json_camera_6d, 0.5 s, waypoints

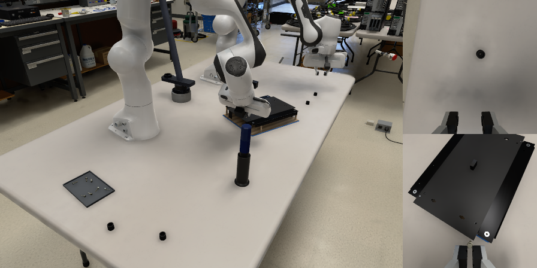R 178 -87 1156, 24 46 85, 85 32 -42, 6. L 638 -324 1540, 1 86 51, -98 -9 17, 29. Camera 1375, -1 -86 -51
{"right": {"position": [0.178, -0.087, 1.156], "rotation": [0.463, -0.829, 0.315, 0.852, 0.318, -0.415], "gripper": 0.006}, "left": {"position": [0.638, -0.324, 1.540], "rotation": [-0.187, 0.500, -0.845, -0.982, -0.088, 0.166], "gripper": 0.029}}

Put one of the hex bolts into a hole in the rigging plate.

{"right": {"position": [0.198, -0.078, 1.181], "rotation": [0.434, -0.840, 0.325, 0.864, 0.286, -0.414], "gripper": 0.000}, "left": {"position": [0.638, -0.324, 1.540], "rotation": [-0.187, 0.500, -0.846, -0.982, -0.088, 0.166], "gripper": 0.029}}
